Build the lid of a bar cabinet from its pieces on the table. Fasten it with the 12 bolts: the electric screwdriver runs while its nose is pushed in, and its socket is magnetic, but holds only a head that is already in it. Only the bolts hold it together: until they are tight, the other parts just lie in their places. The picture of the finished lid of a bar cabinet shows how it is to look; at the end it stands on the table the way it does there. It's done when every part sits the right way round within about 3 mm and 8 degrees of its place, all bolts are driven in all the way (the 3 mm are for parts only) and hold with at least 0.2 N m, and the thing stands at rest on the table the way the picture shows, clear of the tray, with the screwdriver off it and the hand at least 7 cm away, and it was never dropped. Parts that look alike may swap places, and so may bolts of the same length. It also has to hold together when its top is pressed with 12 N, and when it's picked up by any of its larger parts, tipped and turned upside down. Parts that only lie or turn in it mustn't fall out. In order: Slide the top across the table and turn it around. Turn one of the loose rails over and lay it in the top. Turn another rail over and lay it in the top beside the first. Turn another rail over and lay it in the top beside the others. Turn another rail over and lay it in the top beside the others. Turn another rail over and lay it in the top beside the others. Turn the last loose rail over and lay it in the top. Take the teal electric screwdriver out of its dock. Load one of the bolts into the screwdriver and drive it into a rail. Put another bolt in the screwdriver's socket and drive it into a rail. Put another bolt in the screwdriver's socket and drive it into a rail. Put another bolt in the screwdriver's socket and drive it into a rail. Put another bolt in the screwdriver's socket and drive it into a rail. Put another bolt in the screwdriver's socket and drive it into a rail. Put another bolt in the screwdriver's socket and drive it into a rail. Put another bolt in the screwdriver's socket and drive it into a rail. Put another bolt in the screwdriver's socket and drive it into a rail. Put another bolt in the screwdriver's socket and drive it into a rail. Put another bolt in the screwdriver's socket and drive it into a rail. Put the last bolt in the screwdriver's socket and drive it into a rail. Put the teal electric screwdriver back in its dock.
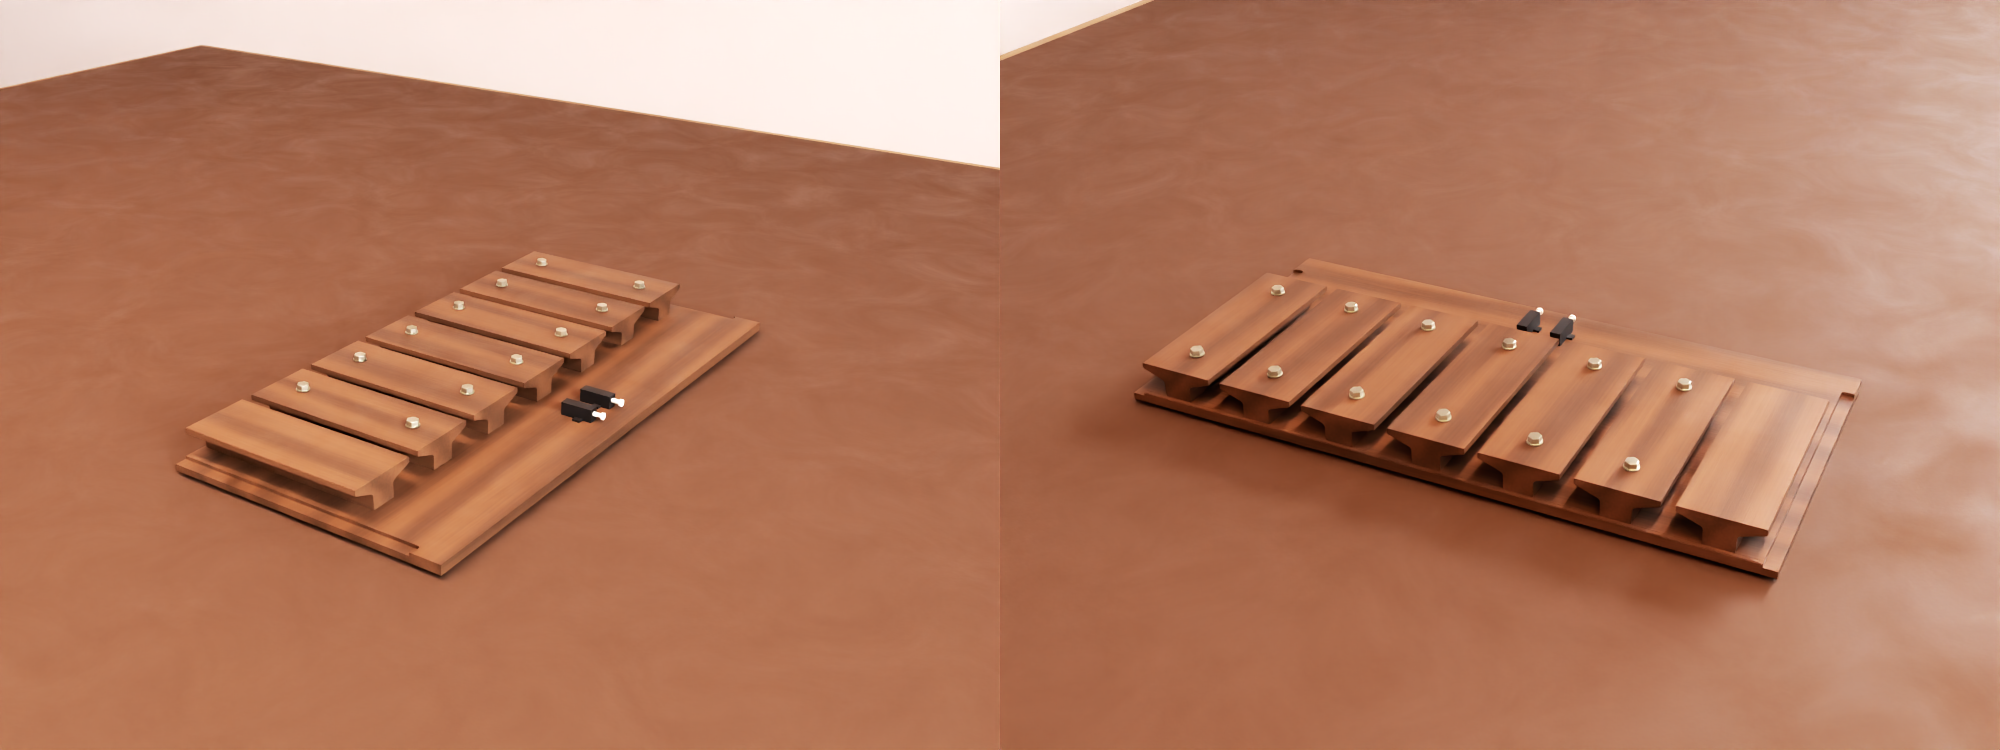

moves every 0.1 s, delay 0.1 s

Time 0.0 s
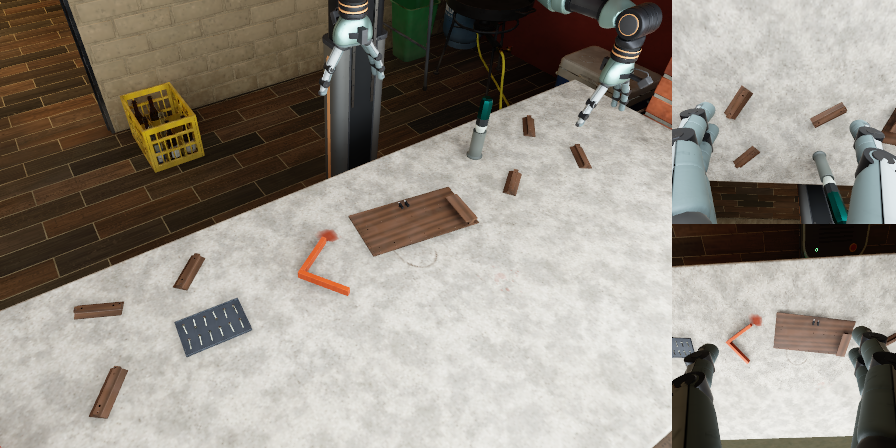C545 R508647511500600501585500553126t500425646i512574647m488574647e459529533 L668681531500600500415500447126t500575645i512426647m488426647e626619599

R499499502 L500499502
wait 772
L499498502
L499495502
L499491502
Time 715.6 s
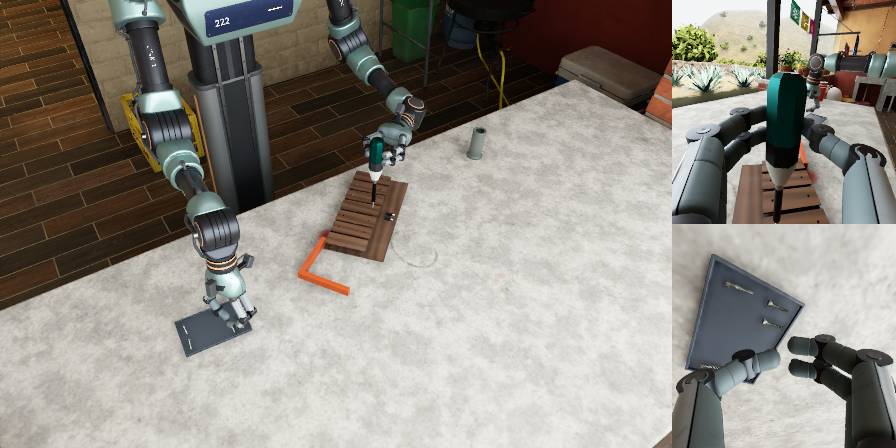C545 R443730406500598478586489449006t500488629i512511631m488511631e405666489 L524693502454493411411499546027t500523645i512479647m488479646e508675617

L499503501
L500503500
L499503500
L499498501
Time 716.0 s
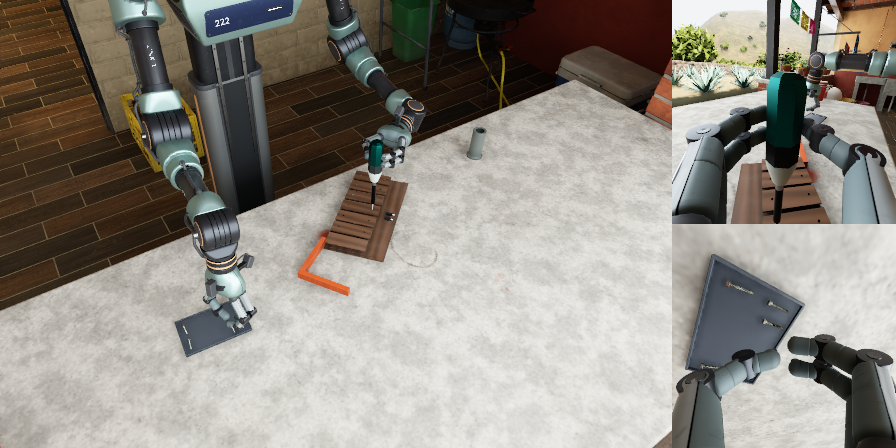C545 R443730406500598478586489450006t500488629i512511631m488511631e405666489 L524694501454493411411499546027t500523645i512479647m488479646e508675616

Lt500474489
hold
hold
hold
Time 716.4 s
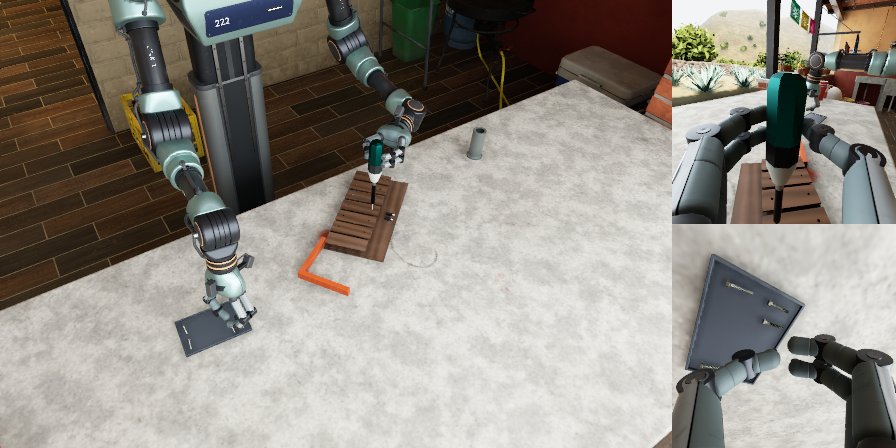C545 R443730406500598478586489449006t500488629i512511631m488511631e405666489 L524694502454493411411499546027t500523645i512479647m488479646e508675617

hold
hold
hold
hold
hold
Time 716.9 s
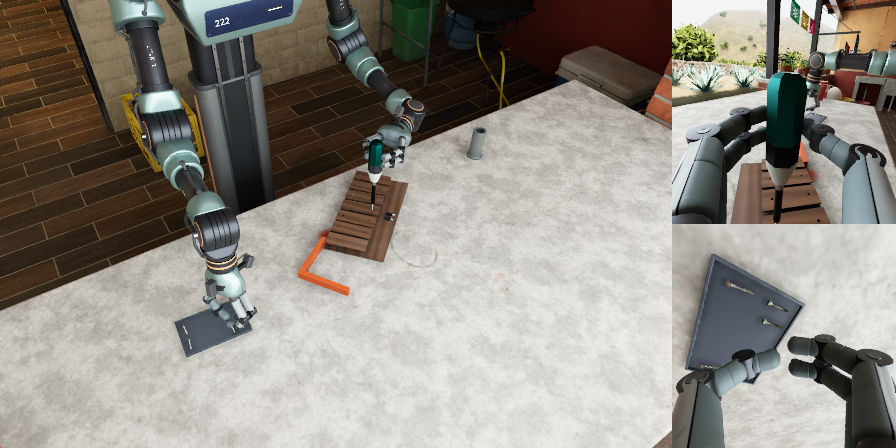C545 R443730406500598478586489449006t500488629i512511631m488511631e405666489 L524694502454493411411499546027t500523645i512479646m488479646e508675617

hold
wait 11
Lm500521492
L499498501
L499497501
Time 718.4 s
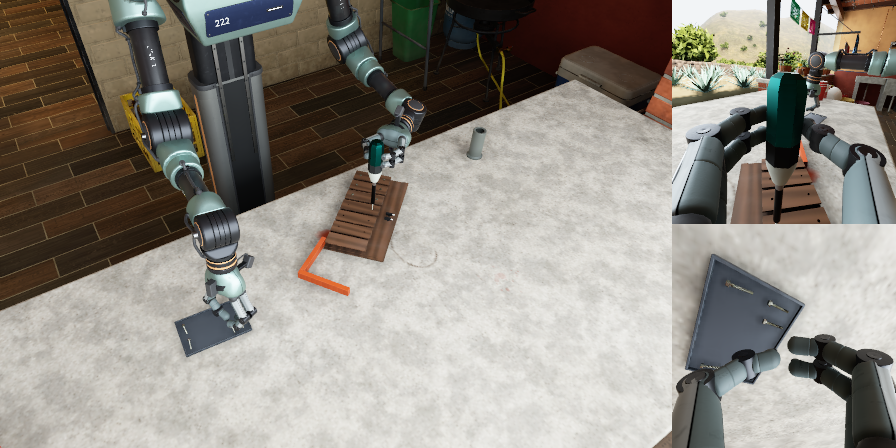C545 R443730406500598478586489449006t500488629i512511631m488511631e405666489 L524694502454493411411499546027t500523645i512479646m488479646e508675617

L500496501
hold
L501498501
L501499501
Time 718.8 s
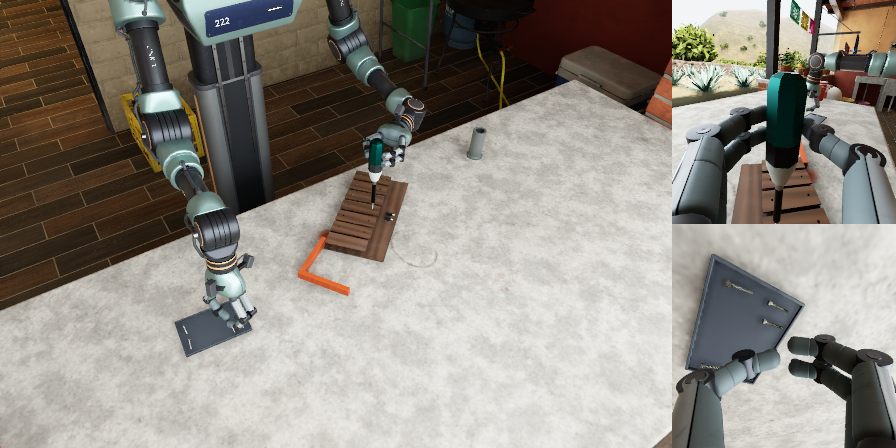C545 R443730406500598478586489449006t500488629i512511631m488511631e405666489 L525694502454493411411499546027t500523645i512479646m488479646e508675617

L500500501
L499502501
L499504501
L499505501
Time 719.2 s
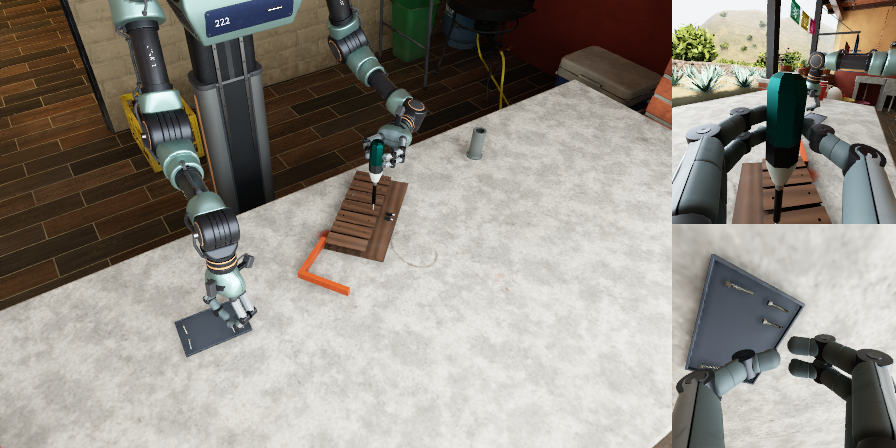C545 R443730406500598478586489449006t500488629i512511631m488511631e405666489 L525694502454493411411499546027t500523645i512479646m488479646e508675616

L499498501
hold
hold
hold
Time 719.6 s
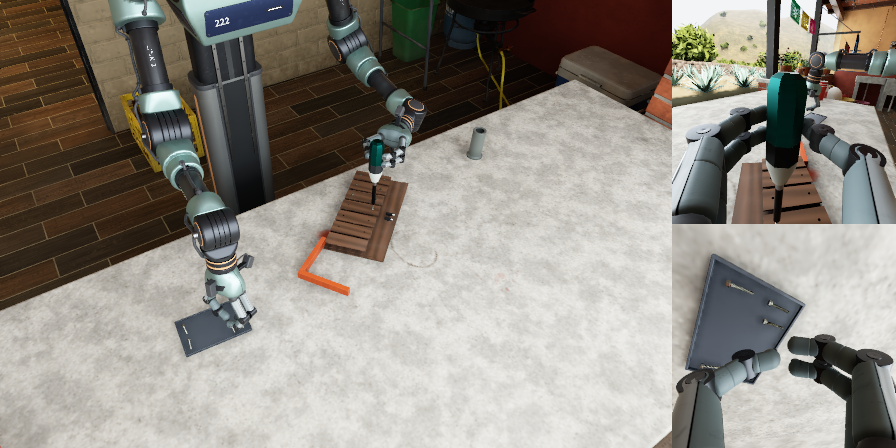C545 R443730406500598478586489449006t500488629i512511631m488511631e405666489 L525695502454493411411499546027t500523645i512479646m488479646e508675617

hold
hold
hold
hold
hold
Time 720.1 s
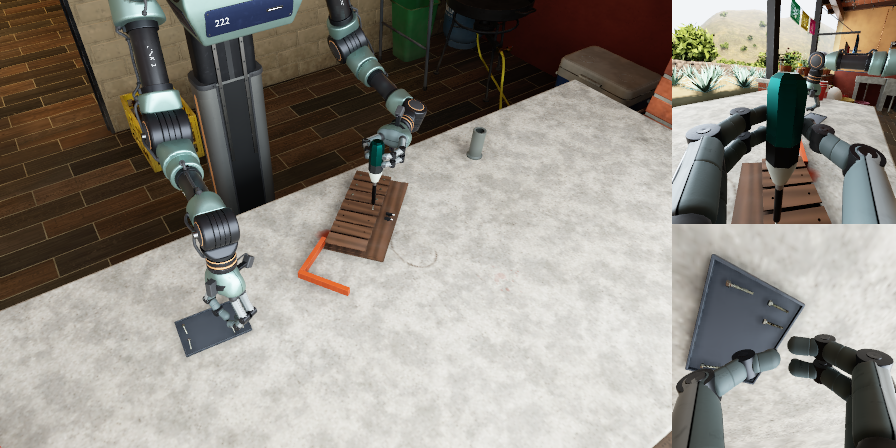C545 R443730406500598478586489449006t500488629i512511631m488511631e405666489 L525694502454493411411499546027t500523645i512479646m488479646e508675617

hold
hold
hold
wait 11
L499497501
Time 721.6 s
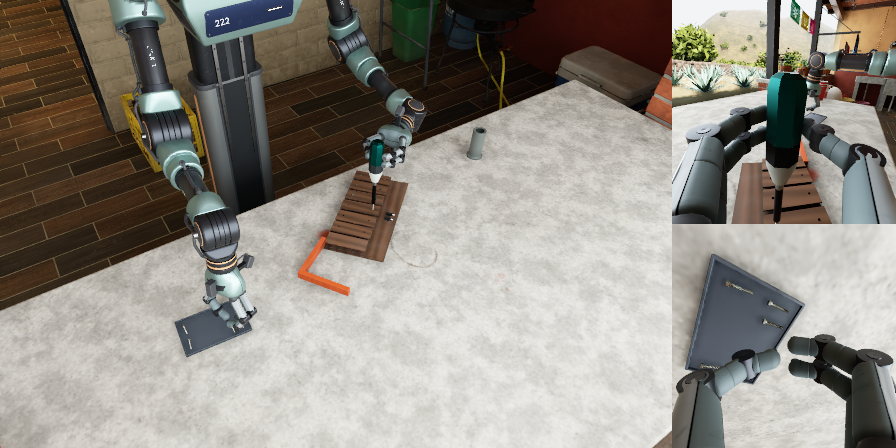C545 R443730406500598478586489449006t500488629i512511631m488511631e405666489 L525694502454493411411499546027t500523645i512479646m488479646e508675617

L499496501
L499497499
hold
L499500499
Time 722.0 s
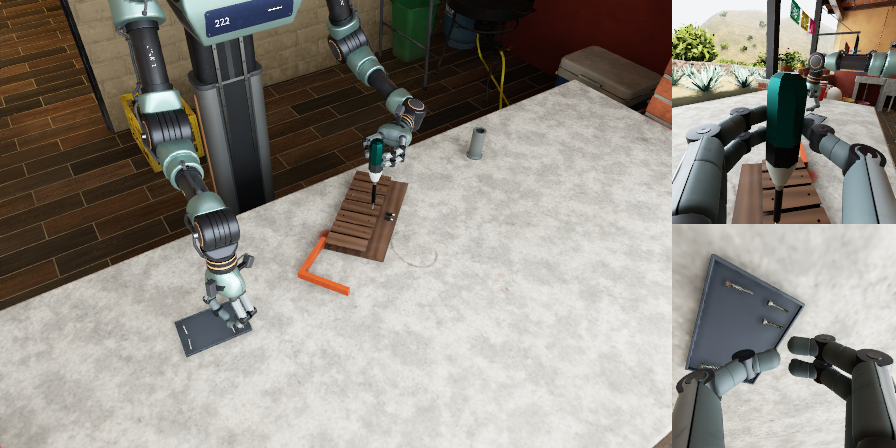C545 R443730406500598478586489449006t500488629i512511631m488511631e405666489 L525694501454493411411499546027t500523645i512479646m488479646e508675616

L499501500
L499501500
L500502500
L500504501
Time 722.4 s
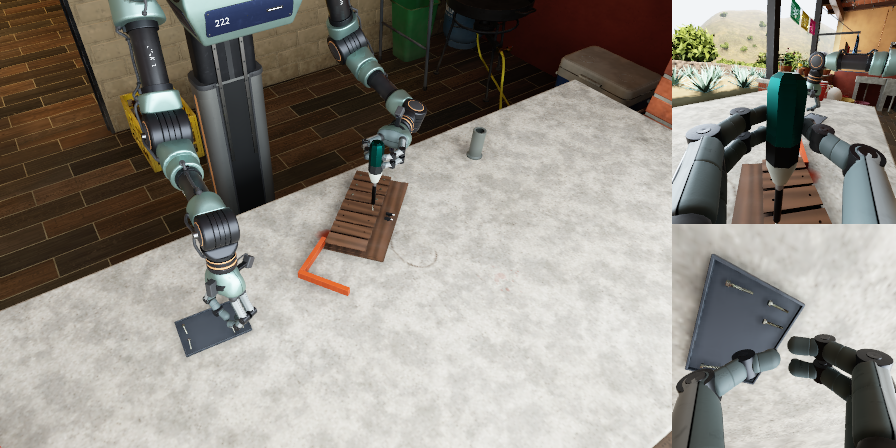C545 R443730406500598478586489449006t500488629i512511631m488511631e405666489 L525694501454493411411499546027t500523645i512479646m488479646e508676615

L499498501
hold
hold
hold
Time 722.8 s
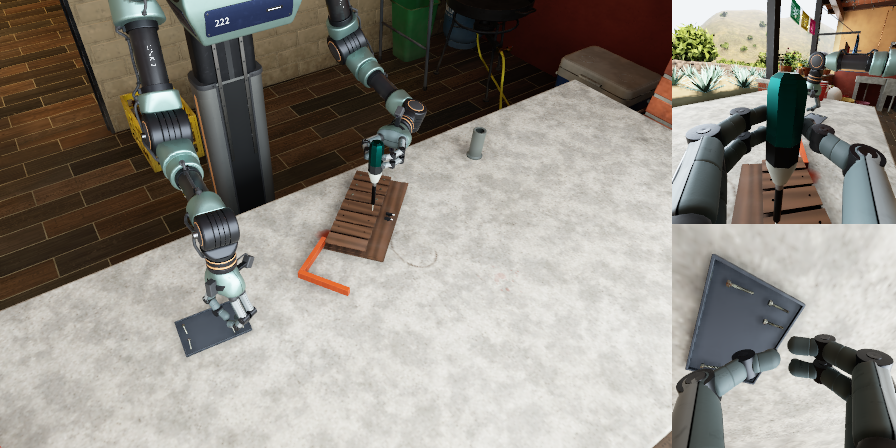C545 R443730406500598478586489449006t500488629i512511631m488511631e405666489 L525694501454493411411499546027t500523645i512479646m488479646e508675616

hold
hold
hold
hold
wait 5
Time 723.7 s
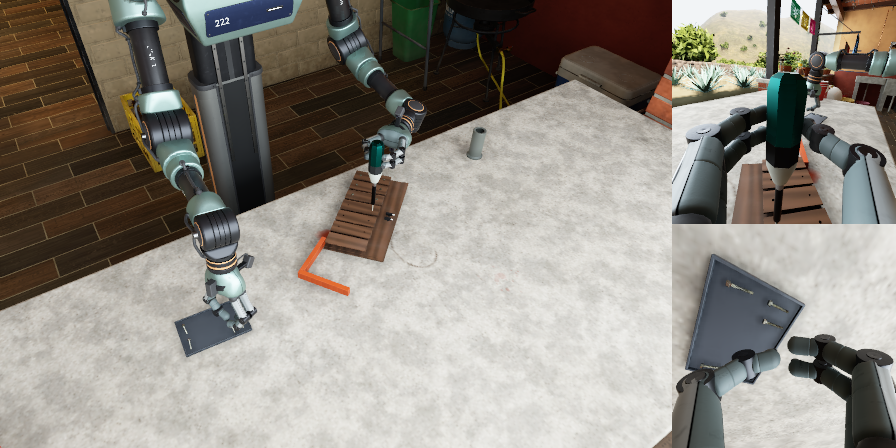C545 R443730406500598478586489449006t500488629i512511631m488511631e405666489 L525694501454493411411499546027t500523645i512479646m488479646e508675616

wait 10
L500498501
L500497501
hold
L499497503
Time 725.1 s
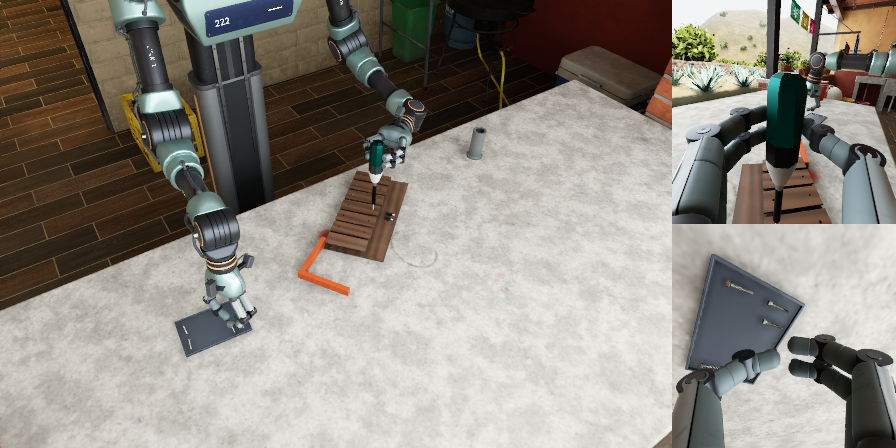C545 R443730406500598478586489449006t500488629i512511631m488511631e405666489 L525694501454493411411499546027t500523645i512479646m488479646e508675616

L499498503
L499499502
L500501501
L500503500
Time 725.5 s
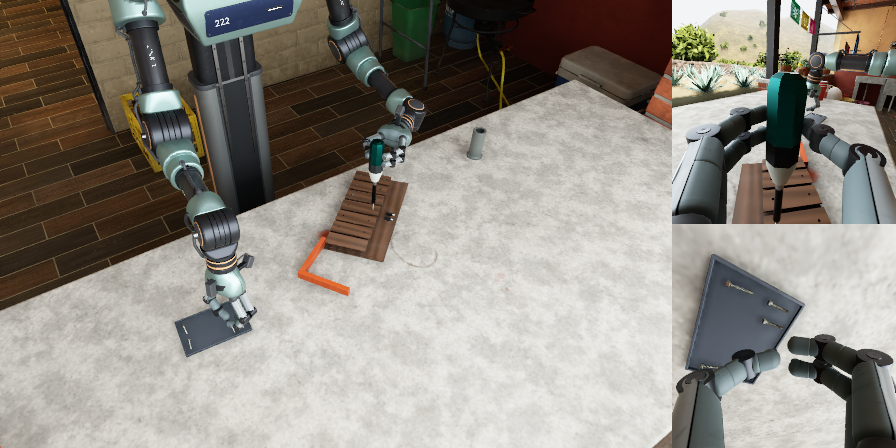C545 R443730406500598478586489449006t500488629i512511631m488511631e405666489 L525694502454493411411499546027t500523645i512479646m488479646e508675616

L499504500
L499505501
L499505501
L499504501
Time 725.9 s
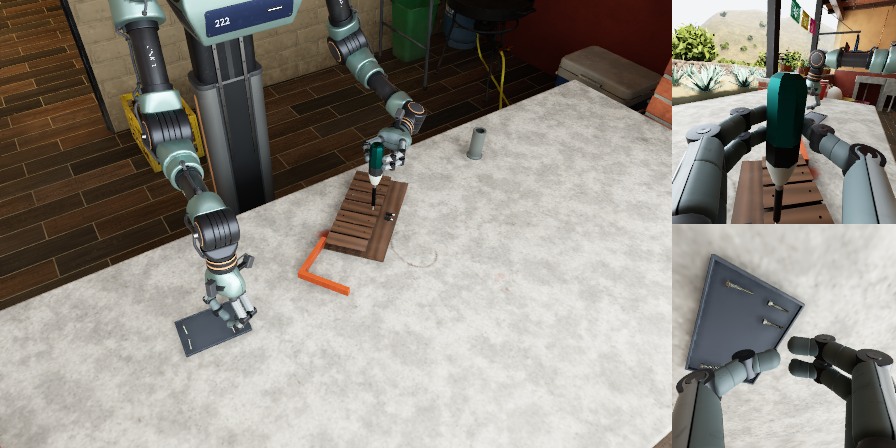C545 R443730406500598478586489449006t500488629i512511631m488511631e405666489 L525697502454493411411499546027t500523645i512479646m488479646e508676615

L499504501
L499504501
L499502500
L499498501
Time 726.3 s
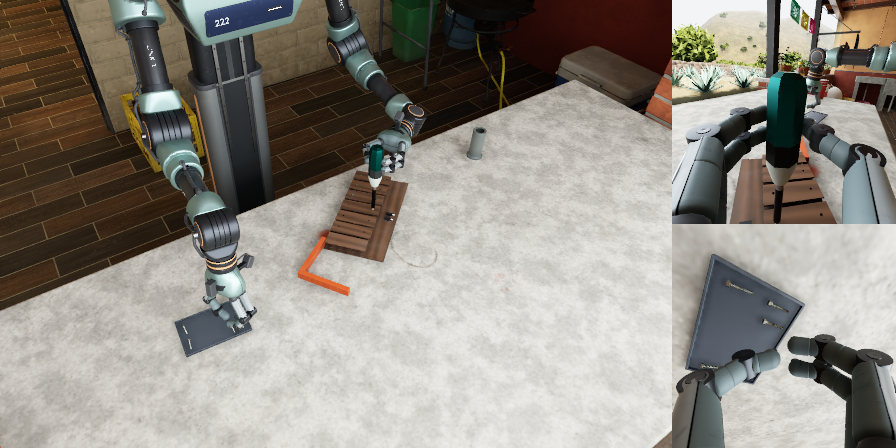C545 R443730406500598478586489449006t500488629i512511631m488511631e405666489 L525698501454493411411499546027t500523645i512479646m488479646e508676614

hold
hold
hold
hold
hold
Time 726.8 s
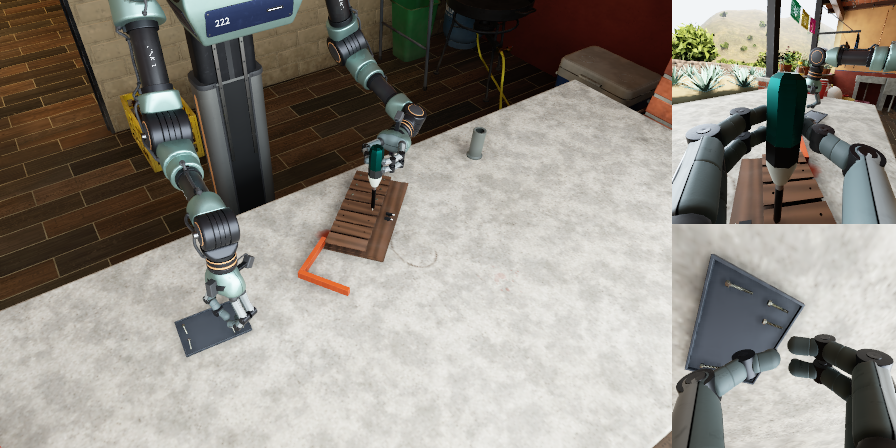C545 R443730406500598478586489449006t500488629i512511631m488511631e405666489 L525698501454493411411499546027t500523645i512479646m488479646e508676615

hold
L500499501
L500501501
L499504501
L499506501
hold
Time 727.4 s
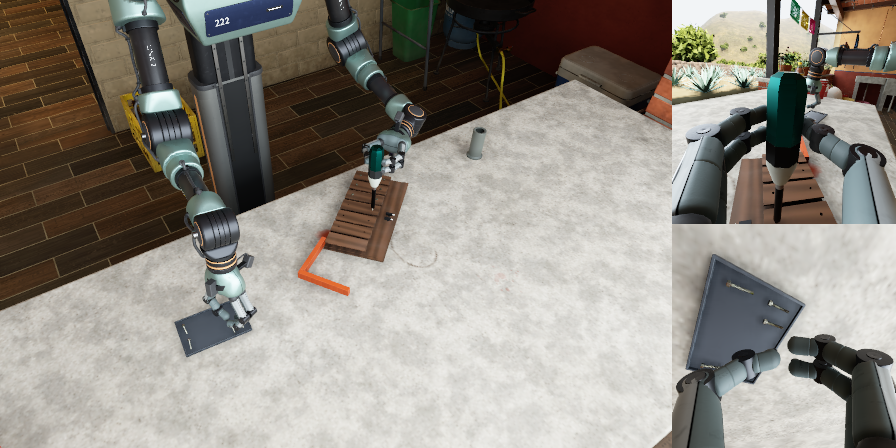C545 R443730406500598478586489449006t500488629i512511631m488511631e405666489 L525699501454493411411499546027t500523645i512479646m488479646e508676614

hold
L500503500
L500504501
hold
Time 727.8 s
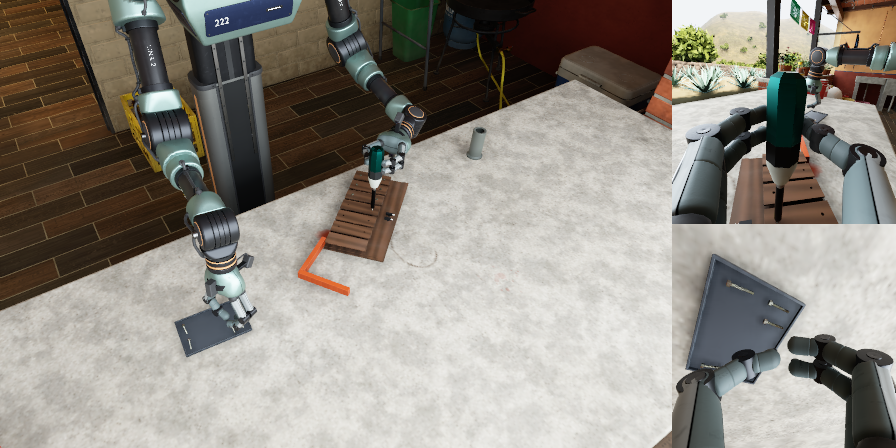C545 R443730406500598478586489449006t500488629i512511631m488511631e405666489 L525699501454493411411499546027t500523645i512479646m488479646e508676614

L500504502i500523491
L500503502
hold
L499504503
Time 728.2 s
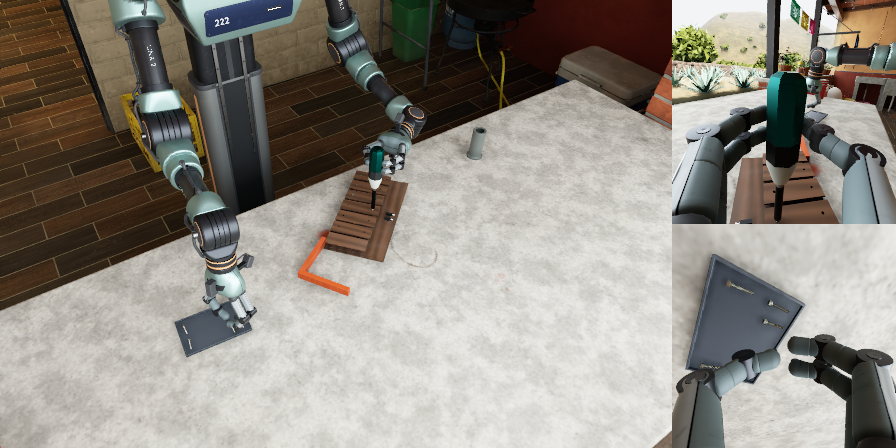C545 R443730406500598478586488450006t500488629i512511631m488511631e405666489 L525699501454493411411499546027t500523645i512479646m488479646e508676614

L498505502
hold
hold
L499504501
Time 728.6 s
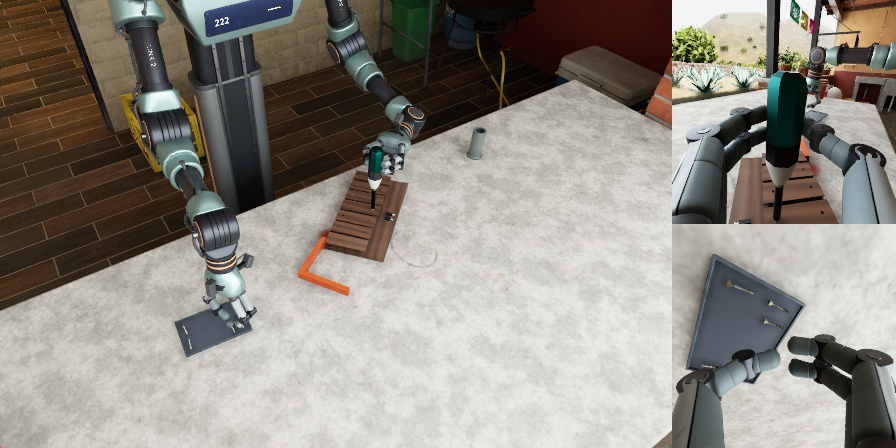C545 R443730406500598478586488450006t500488629i512511631m488511631e405666489 L525700501454492411411499546027t500523645i512479646m488479646e508676614

hold
L499504501
L500505501
hold
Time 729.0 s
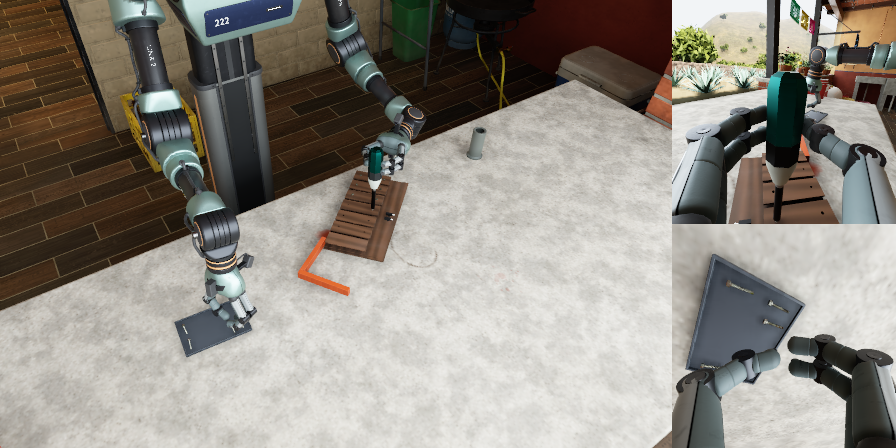C545 R443730406500598478586488449006t500488629i512511631m488511631e405666489 L524700501454493411411499546027t500523645i512479646m488479646e507676613

L500504501
hold
L500504502
hold
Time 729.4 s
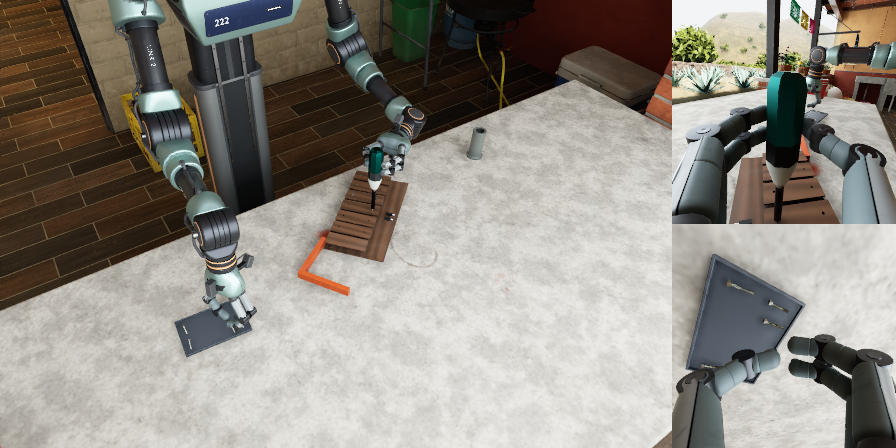C545 R443730406500598478586488449006t500488629i512511631m488511631e405666489 L525700501454493411411499546027t500523645i512479646m488479646e508676613

L500505503
hold
hold
hold
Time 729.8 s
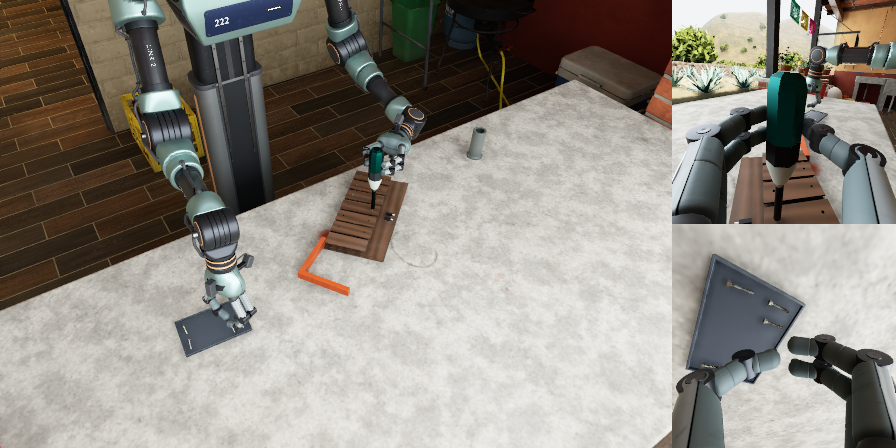C545 R443730406500598478586488450006t500488629i512511631m488511631e405666489 L525700501454492411411499546027t500523645i512479646m488479646e508676613

hold
hold
hold
hold
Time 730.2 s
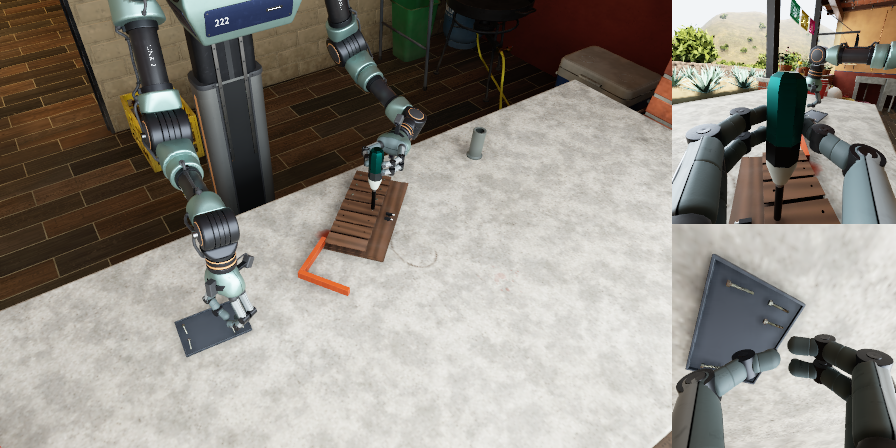C545 R443730406500598478586489449006t500488629i512511631m488511631e405666489 L525700501454492411411499546027t500523645i512479646m488479646e508676613

hold
L499505501
hold
hold
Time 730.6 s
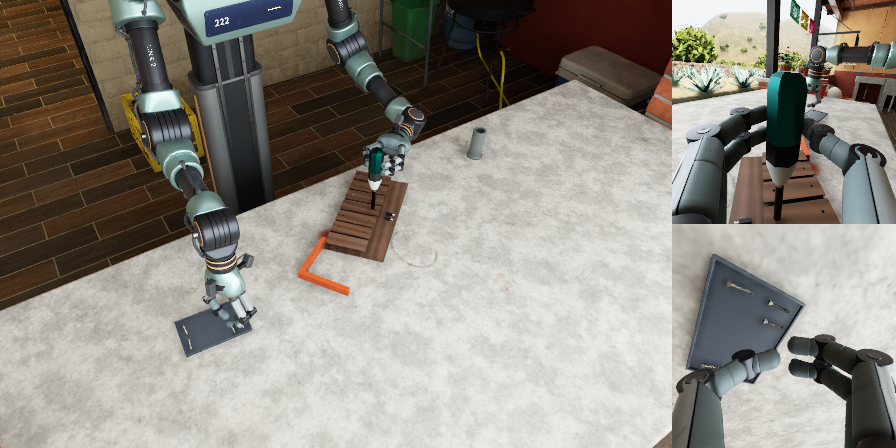C545 R443730406500598478586488450006t500488629i512511631m488511631e405666489 L525700501454492411411499546027t500523645i512479646m488479646e507676613

L500504502
hold
L500505502
hold
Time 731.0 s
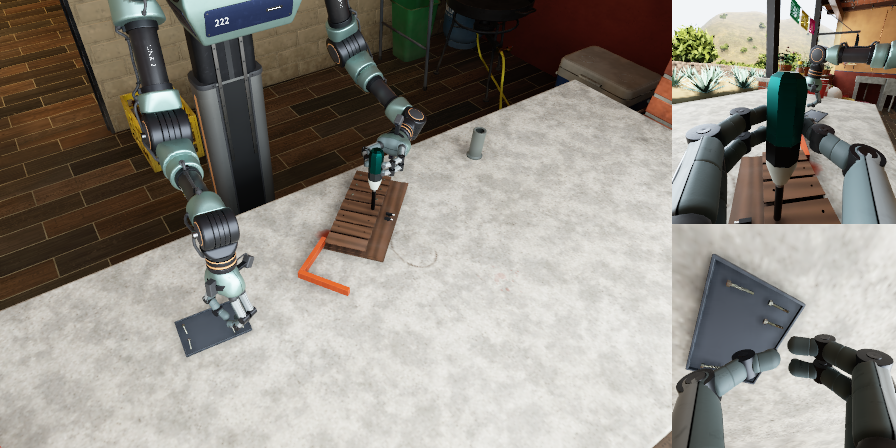C545 R443730406500598478586489449006t500488629i512511631m488511631e405666489 L525700501454493411411499546027t500523645i512479646m488479646e508676613

hold
hold
hold
hold
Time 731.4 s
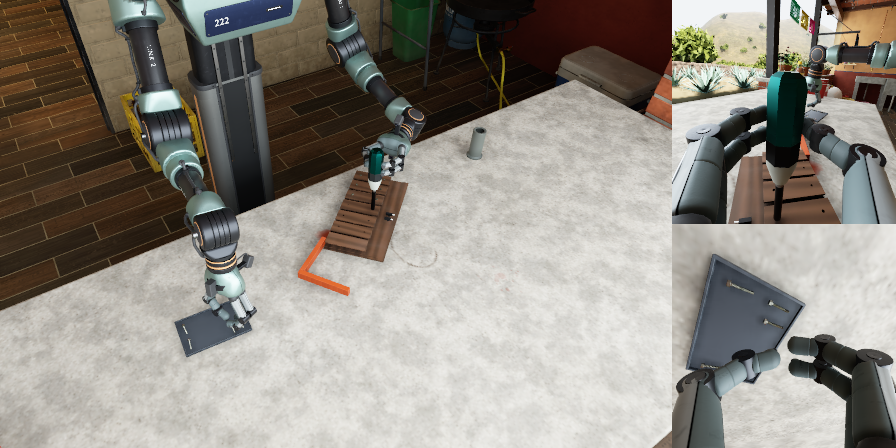C545 R443730406500598478586488449006t500488629i512511631m488511631e405666489 L525701501454492411411499546027t500523645i512479646m488479646e508676613

hold
hold
hold
L499505502
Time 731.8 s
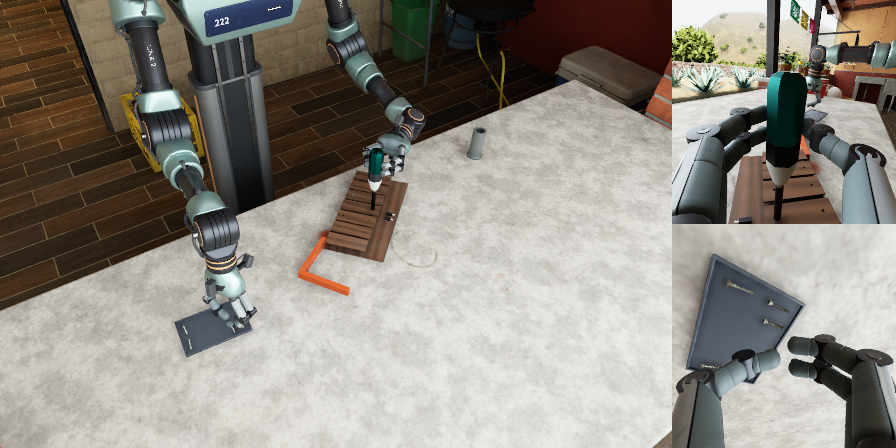C545 R443730406500598478586488449006t500488629i512511631m488511631e405666489 L525701501454493411411499546027t500523645i512479646m488479646e508676613

hold
hold
hold
hold
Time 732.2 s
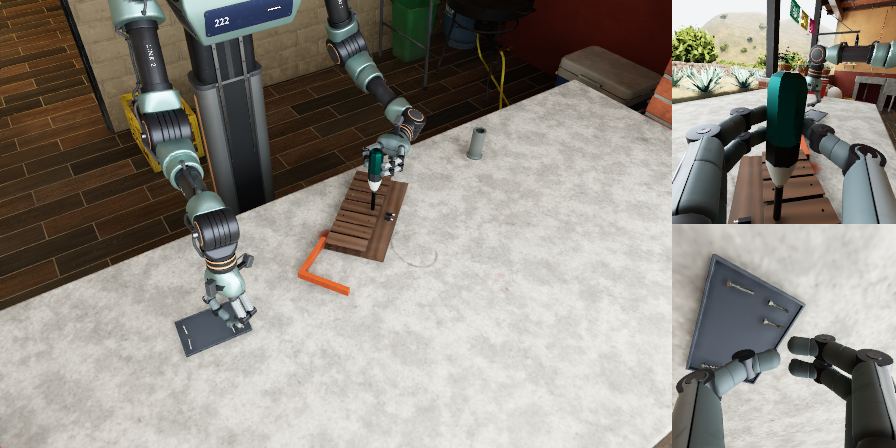C545 R443730406500598478586488450006t500488629i512511631m488511631e405666489 L525701501454492411411499546027t500523645i512479646m488479646e507676613

hold
hold
hold
L500505501
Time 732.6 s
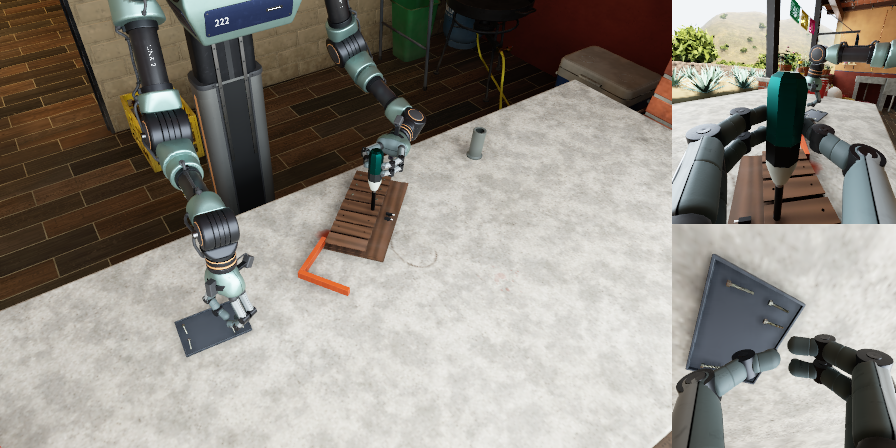C545 R443730406500598478586488449006t500488629i512511631m488511631e405666489 L525701501454492411411499546027t500523645i512479646m488479646e507676613

Lt500473488
Lt500470486i500519493m500518494
Li500520492
L500504502t500472487i500521491
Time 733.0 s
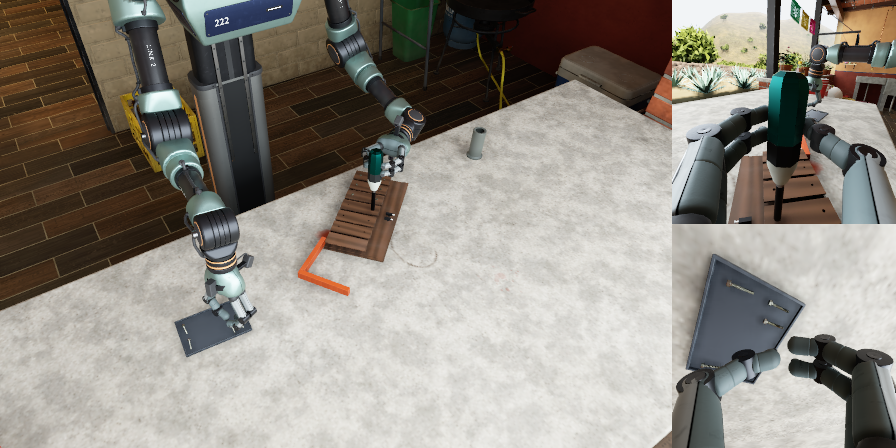C545 R443730406500598478586488450006t500488629i512511631m488511631e405666489 L525701501455492411411499546027t500523645i512480646m488479646e507676612

Li500522491m500520492
Lt500473488
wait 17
Lm500520493
hold
hold
hold
hold
hold
hold
hold
hold
hold
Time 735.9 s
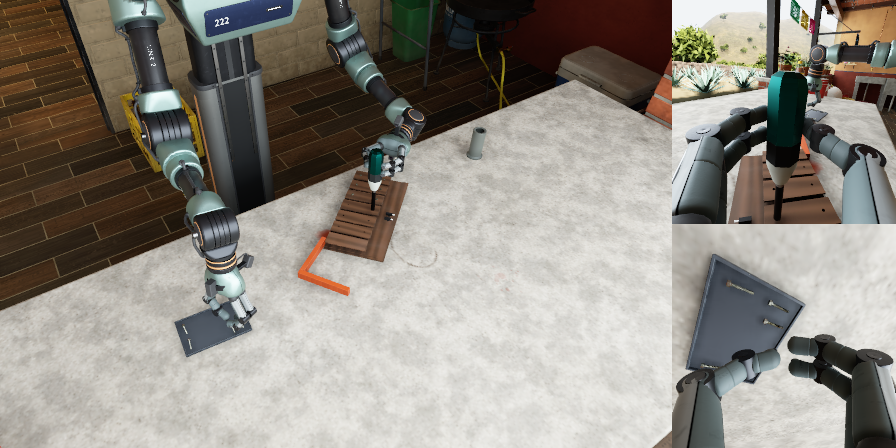C545 R443730406500598478586488449006t500488629i512511631m488511631e405666489 L525701501454492411411499546027t500523645i512479646m488479646e508676613

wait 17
Lt500472487
hold
hold
Li500522492
R500502500500499500500 L500501502
R501506500500497500500 L500498501502500500500
R501512500499493499500 L500497497505500500500
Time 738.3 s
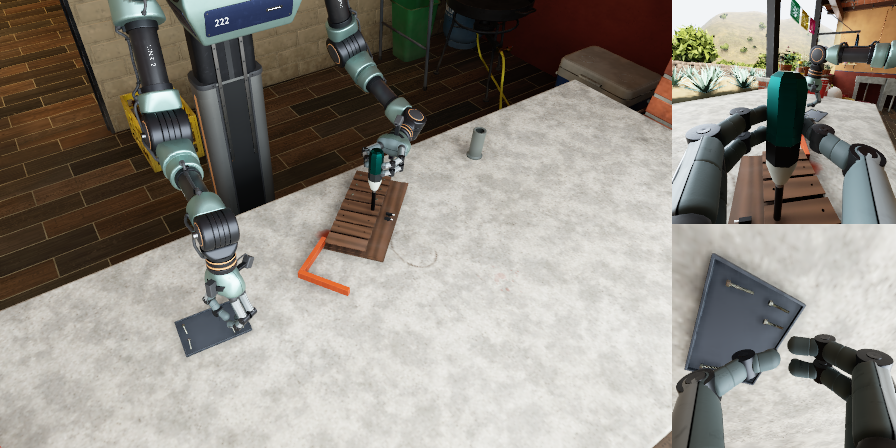C545 R443731406501598478586489450006t500488629i512511631m488511631e405666489 L525701501454493411411499546027t500523645i512479647m488478646e508676613

R500516500499491499500 L500497492508500500500t500473488i500523491m500521492
R498518500499493499500 L501498486512500500500
R499517500499496500500 L501498481516500501500
R500512501 L501499477518500501500
